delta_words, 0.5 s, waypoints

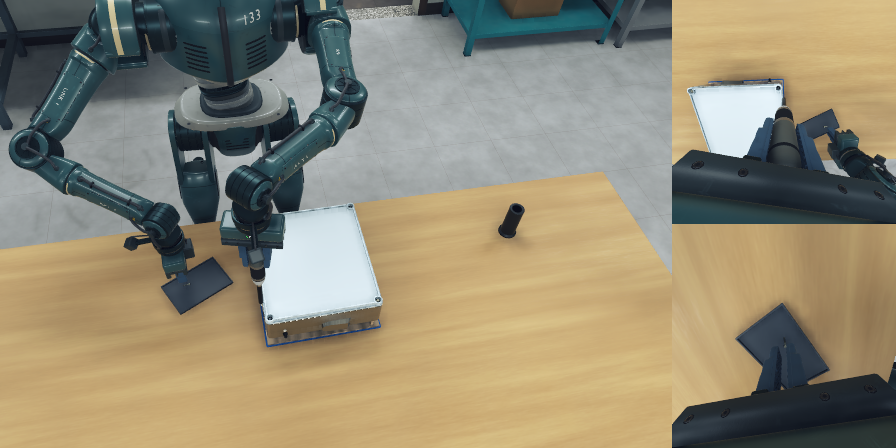R -320 1166 746, 4 100 -1, -28 2 96, 9. L -114 917 625, -1 100 0, -100 -1 5, 30. Base. Camera 1978, 3 79 62, 100 -4 0

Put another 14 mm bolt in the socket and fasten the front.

R left 2 down 14 ccw 1 tipleft 2 open 1 L right 20 down 9 near 20 cw 15 close 30 B500500500
